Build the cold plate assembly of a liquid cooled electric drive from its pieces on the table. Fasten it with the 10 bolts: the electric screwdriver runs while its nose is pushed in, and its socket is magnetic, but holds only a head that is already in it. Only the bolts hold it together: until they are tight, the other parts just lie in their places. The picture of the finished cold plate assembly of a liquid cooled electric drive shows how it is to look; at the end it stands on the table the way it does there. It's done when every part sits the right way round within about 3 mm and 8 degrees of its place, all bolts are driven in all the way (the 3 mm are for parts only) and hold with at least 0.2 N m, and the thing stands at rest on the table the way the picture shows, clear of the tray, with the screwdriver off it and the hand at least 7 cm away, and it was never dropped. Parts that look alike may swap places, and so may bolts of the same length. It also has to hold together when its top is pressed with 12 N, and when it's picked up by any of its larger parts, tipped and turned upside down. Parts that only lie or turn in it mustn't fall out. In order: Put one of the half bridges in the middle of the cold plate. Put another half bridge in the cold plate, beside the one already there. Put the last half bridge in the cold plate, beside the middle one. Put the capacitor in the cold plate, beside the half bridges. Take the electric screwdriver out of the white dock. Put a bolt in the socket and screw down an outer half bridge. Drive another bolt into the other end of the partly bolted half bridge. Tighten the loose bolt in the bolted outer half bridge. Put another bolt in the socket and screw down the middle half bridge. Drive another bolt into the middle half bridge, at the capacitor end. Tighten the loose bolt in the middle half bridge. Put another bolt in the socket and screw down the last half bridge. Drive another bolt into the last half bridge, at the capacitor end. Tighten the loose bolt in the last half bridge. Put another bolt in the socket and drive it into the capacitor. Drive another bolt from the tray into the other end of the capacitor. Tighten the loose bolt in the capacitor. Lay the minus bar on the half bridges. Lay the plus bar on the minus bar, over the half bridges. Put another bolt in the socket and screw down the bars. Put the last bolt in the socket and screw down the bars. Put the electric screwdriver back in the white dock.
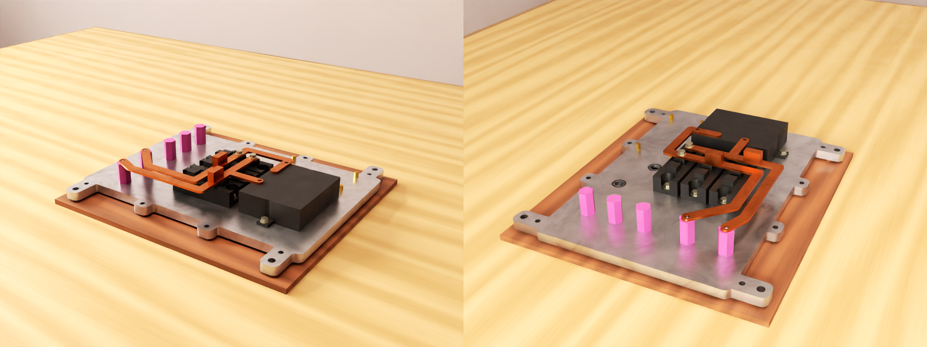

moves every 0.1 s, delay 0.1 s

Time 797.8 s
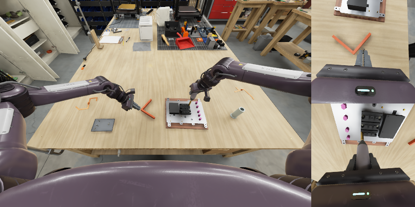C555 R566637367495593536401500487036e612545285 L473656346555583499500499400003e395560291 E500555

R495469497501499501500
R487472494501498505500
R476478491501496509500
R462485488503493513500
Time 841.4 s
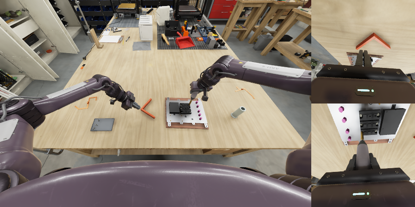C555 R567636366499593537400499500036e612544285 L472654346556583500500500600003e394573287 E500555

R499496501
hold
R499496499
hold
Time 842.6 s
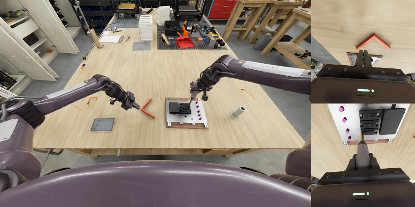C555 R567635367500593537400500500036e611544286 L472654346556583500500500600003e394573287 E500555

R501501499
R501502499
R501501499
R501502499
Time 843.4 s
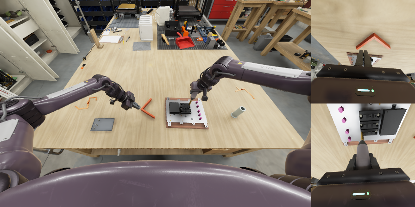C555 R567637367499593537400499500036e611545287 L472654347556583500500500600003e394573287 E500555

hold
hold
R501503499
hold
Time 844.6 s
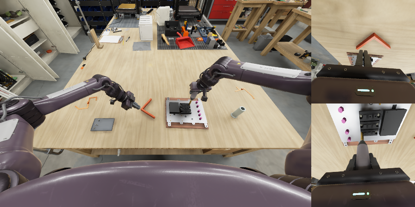C555 R567637367500593537400500500036e611545287 L473654347556583500500500600003e394573287 E500555

hold
hold
hold
R501503499
hold
R501504499
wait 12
R502503499
R502501499
R501496499
R501490499
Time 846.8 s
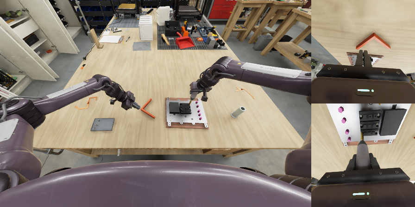C555 R567636367499593537400499500036e611545287 L472654347556583500500500600003e394573287 E500555

R501482499
R499471499e499487499
R493468497501499501500
R485472495501497505500
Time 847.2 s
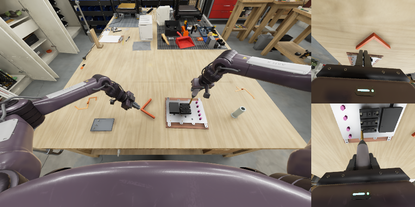C555 R566627366499593537400499500036e612541285 L472653346556583500500500600003e393573287 E500555

R472479492502496510500
R460487489502494514500
R454492487503493517500e506506494
R453494486503492518500
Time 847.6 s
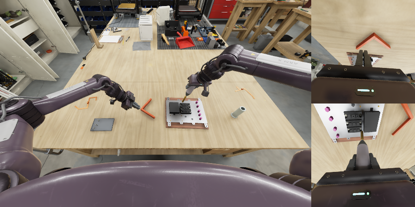C555 R550621362477589540403479491036e615542281 L472653346556583500500500600003e394573287 E500555

R452495485503492518500
R450495484503492519500
R449495483504492520500e502513498
R449495482504492519500
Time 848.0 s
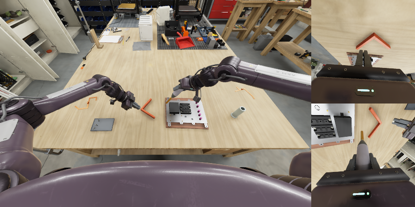C555 R528619356449576539414454478036e617548279 L472654346556583500500500600003e394573287 E500555

R451495483503492518500
R455496485503493517500
R463500489503494513500
R472504492502496509500e491510511
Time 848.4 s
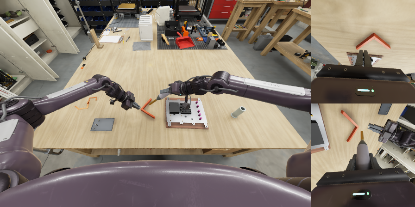C555 R509619351428560536430436467036e616555281 L472654347556583500500500600003e394573287 E500555

R481506495501498505500 Le503500503
R488506497
R494503498
R498502498
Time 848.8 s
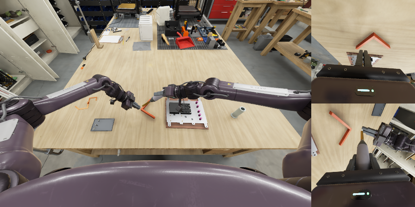C555 R503622349425557535433434466036e613556284 L473654346556583500500500600003e394573287 E500555

hold
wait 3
R500498499500500501500
hold
hold
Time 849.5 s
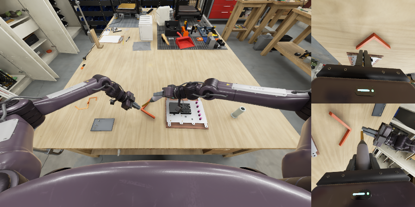C555 R502622350425556535434433466036e613556284 L472654346556583500500500600003e394573287 E500555

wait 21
L502498499
L503497499
L505495498
L507493498
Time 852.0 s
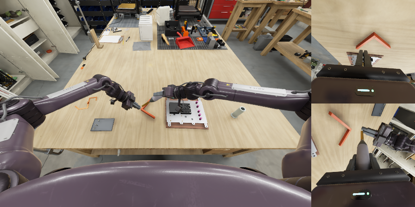C555 R502622350425556535434433466036e613556284 L473653346556583500500500600003e394573287 E500555

L506494498
L504495499
L502496499
L502497499
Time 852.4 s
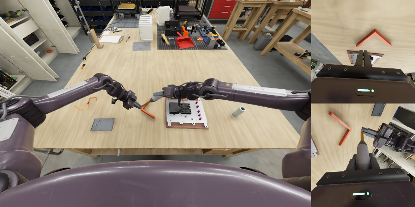C555 R502622350425556535434433466036e613556284 L475651346556583500500500600003e394572288 E500555

hold
L501498498
L501498498
hold
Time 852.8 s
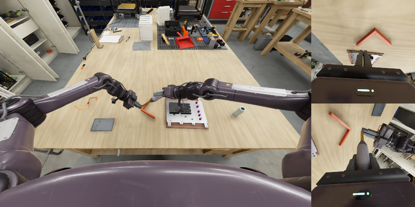C555 R502622350425556535434433466036e613556284 L476650346556583500500500600003e395572288 E500555

L501498498
L500497499
R500499499 L500498500
L501499501
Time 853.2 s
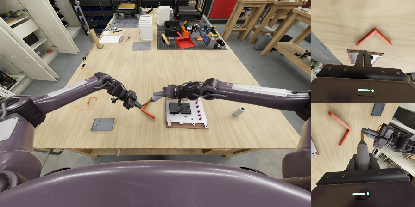C555 R502622350425556535434433466036e613556284 L476650346556583500500500600003e395572288 E500555

hold
L502500499
L502499497
L501498496
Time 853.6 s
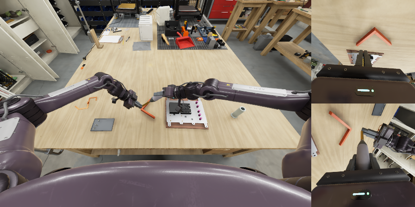C555 R503622350425556535434433466036e613556284 L476651346555583500500500600003e395572288 E500555

L500497497
L501496499
L502496500
L504496500
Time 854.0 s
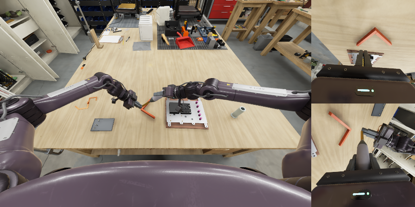C555 R503622350425556535434433466036e613556284 L476650346555583500500500600003e395572288 E500555

L505496499
L505495499
L505494499
hold
